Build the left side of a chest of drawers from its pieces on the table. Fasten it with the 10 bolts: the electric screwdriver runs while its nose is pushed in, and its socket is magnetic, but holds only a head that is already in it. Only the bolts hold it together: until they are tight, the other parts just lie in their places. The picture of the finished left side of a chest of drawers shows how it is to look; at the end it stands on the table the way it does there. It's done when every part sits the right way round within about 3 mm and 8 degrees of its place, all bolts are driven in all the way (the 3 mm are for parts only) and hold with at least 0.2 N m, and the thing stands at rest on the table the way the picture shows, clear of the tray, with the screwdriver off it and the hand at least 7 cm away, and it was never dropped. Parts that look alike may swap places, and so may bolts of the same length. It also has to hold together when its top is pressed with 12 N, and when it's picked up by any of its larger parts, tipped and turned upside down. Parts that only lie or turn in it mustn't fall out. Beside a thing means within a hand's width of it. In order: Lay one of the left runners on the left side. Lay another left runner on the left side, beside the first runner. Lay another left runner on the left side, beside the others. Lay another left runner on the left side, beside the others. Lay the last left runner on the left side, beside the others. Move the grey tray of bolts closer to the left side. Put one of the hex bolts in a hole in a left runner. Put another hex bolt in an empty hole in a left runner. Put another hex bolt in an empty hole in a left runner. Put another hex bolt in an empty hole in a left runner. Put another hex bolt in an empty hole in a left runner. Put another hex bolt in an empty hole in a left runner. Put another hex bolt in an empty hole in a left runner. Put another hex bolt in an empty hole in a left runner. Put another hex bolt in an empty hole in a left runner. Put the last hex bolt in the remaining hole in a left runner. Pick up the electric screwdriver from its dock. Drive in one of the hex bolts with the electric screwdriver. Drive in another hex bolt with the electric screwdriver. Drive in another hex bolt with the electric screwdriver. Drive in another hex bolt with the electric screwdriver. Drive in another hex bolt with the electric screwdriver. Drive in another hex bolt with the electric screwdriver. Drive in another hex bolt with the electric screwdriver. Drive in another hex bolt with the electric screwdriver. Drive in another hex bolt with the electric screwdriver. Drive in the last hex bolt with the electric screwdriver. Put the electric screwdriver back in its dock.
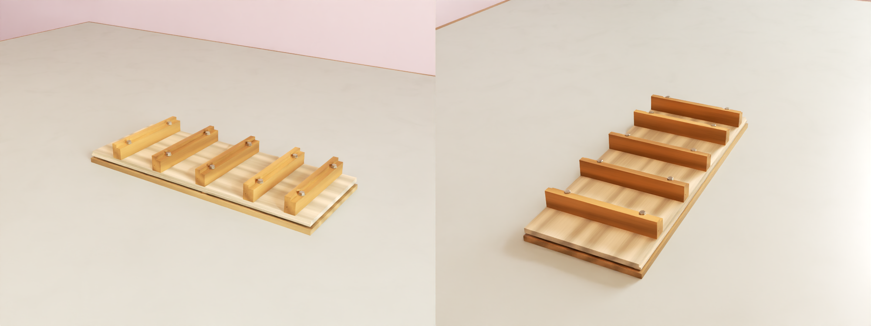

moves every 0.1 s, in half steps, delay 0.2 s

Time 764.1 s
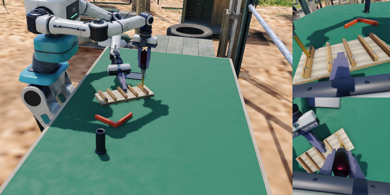C527 R507661659500600500597500477033e453597606 L483693652532546417406500465000e456628774

R500504500
hold
R500502500
R498502499
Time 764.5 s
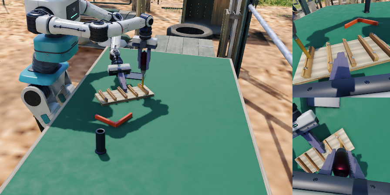C527 R507663659501600500597500477033e453598606 L483693652532546417406500465000e456628774

R499502497
R499502497
R499502497
R498502499
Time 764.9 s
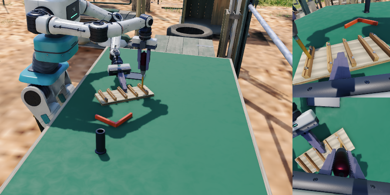C527 R506663659501600501597500477033e453598606 L483693652532546417406501465000e456628774

hold
R500502500
hold
hold
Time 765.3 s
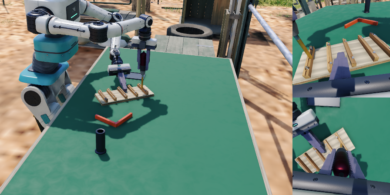C527 R506663659501600500597499477033e453598605 L483693652532546417406501465000e456628774

hold
hold
hold
hold
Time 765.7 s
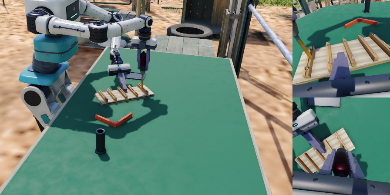C527 R506663659501600501597499477033e453598605 L483693652532546417406501465000e456628774

hold
hold
hold
hold
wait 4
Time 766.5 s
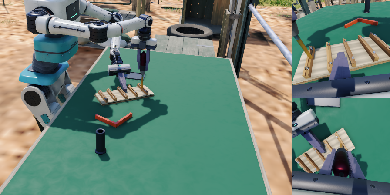C527 R506663659501600500597499477033e453598605 L483693652532546417406501465000e456628774

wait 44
R500500500
R500496500
R500488500
R500478500
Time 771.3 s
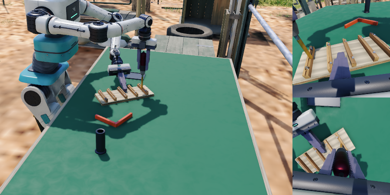C527 R506663659501600500597500477033e453598605 L483693652532546417406501465000e456628774

R502468501
R499464504
R493468517
R487476530
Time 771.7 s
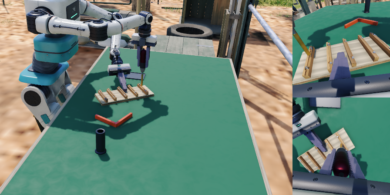C527 R506658659501600500597500477033e453596605 L483693652532546417406500465000e456628774

R487484534
R488492528
R491496521
R497496512
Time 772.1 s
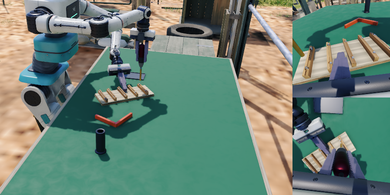C527 R503653665501600500597500477033e453594608 L483693652532546417406500465000e456628774

hold
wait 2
R500500500
hold
hold
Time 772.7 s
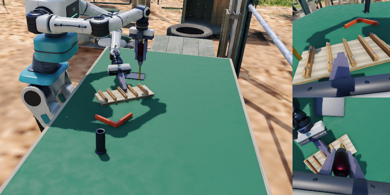C527 R502653668501600501597500477033e454593610 L483693652532546417406500465000e456628774

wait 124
R503504499
R503512499
R502520501
R503524502
R501524503
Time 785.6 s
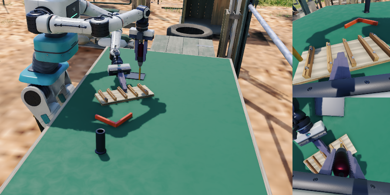C527 R502654668500600501597500477033e454594610 L483693652532546417406500465000e456628774

R501518503
R502512501
R500506500
R500504500
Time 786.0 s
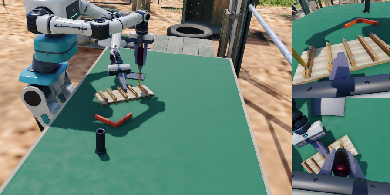C527 R502659668501600500597500477033e454596610 L483693652532546417406500465000e456628774

R501502498
R501502498
R501502498
hold
